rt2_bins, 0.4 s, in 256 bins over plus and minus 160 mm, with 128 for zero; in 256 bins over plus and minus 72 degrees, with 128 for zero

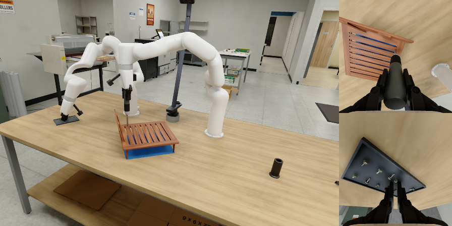R 418 -633 32, 12 -36 -93, 95 32 0, 8. L 384 -136 274, 0 0 -100, -50 -86 0, 32. Camera 1315 540 646, -85 -37 -38, -42 91 5

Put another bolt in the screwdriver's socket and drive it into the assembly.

0 128 128 128 128 128 128 229 128 126 126 128 128 128 255
